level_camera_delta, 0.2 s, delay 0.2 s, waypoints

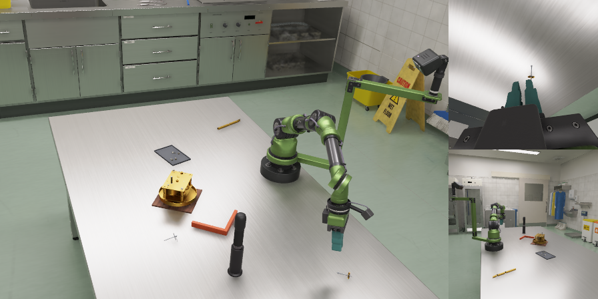R 413 955 1121, 12 98 -14, 38 8 92, 11. Camera 1079, 3 50 87, 100 -7 0

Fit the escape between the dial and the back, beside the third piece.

R533566501505519495500
